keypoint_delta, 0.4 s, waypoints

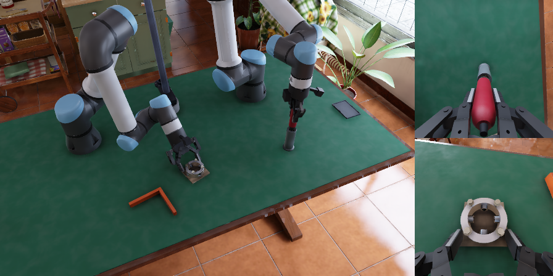R -109 1042 899, 40 75 -53, -80 0 -60, 75. L 308 880 1000, 0 100 0, 13 0 -99, 30. Camera 1825, -3 71 71, 100 4 0

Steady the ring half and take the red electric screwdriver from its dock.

R500511499495503501502503506 L500419500498500515502500486
